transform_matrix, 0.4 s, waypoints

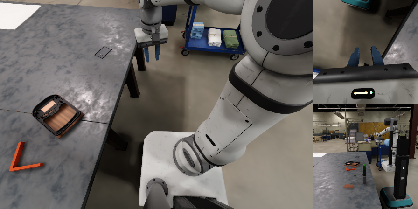R 420 190 281, 0 0 -100, -32 95 0, 31. Base. Camera -11 153 658, 48 2 -88, 4 -100 0
matrix: -0.947 -0.322 -0.003 0.420 -0.322 0.947 0.002 0.190 0.002 0.003 -1.000 0.281; gripper: 0.031
base: 0.000 0.000 0.000

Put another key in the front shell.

matrix: -0.944 -0.330 -0.004 0.419 -0.330 0.944 0.002 0.193 0.003 0.003 -1.000 0.282
base: -0.101 0.001 -0.013
